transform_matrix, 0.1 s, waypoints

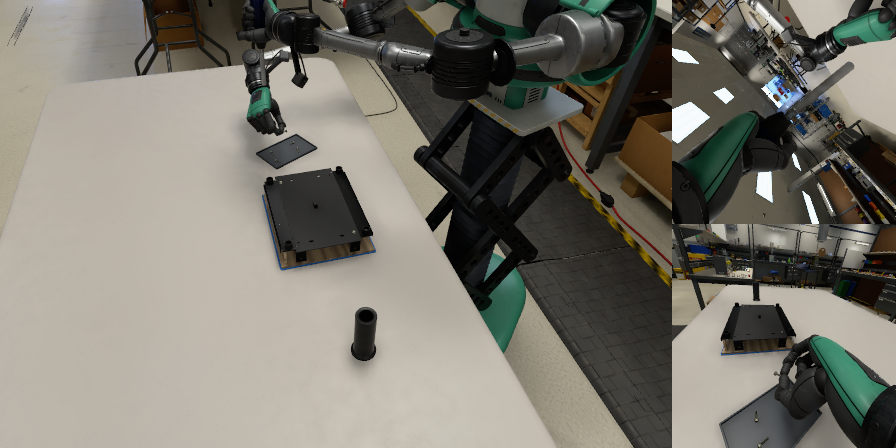R 438 -322 76, -29 50 -81, 66 72 21, 0, tips 18 40 105, 20 52 107, 6 45 63, -10 43 56, -22 42 51. L 538 -319 389, 79 -62 -6, 62 78 12, 0, tips 35 -64 102, 20 -38 67, 6 -37 67, -9 -33 63, -22 -32 60. Base. Camera 865 750 819, -36 -64 -68, -88 48 1
right matrix: -0.690 0.662 -0.293 0.438 0.479 0.721 0.502 -0.322 0.544 0.206 -0.814 0.076; gripper: 0.000; thumb: 0.018 0.040 0.105; index: 0.020 0.052 0.107; middle: 0.006 0.045 0.063; ring: -0.010 0.043 0.056; little: -0.022 0.042 0.051
left matrix: 0.027 0.618 0.786 0.538 0.127 0.778 -0.615 -0.319 -0.992 0.116 -0.058 0.389; gripper: 0.000; thumb: 0.035 -0.064 0.102; index: 0.020 -0.038 0.067; middle: 0.006 -0.037 0.067; ring: -0.009 -0.033 0.063; little: -0.022 -0.032 0.060
base: 0.000 0.000 0.000

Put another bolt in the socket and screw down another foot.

right matrix: -0.587 0.751 -0.304 0.445 0.439 0.610 0.660 -0.316 0.681 0.253 -0.687 0.094; thumb: 0.018 0.043 0.104; index: 0.021 0.047 0.104; ring: -0.011 0.043 0.056; little: -0.021 0.041 0.052
left matrix: 0.023 0.618 0.786 0.538 0.129 0.778 -0.615 -0.319 -0.991 0.116 -0.062 0.389; thumb: 0.035 -0.065 0.102; index: 0.021 -0.044 0.059; middle: 0.005 -0.046 0.059; ring: -0.010 -0.044 0.054; little: -0.023 -0.042 0.047
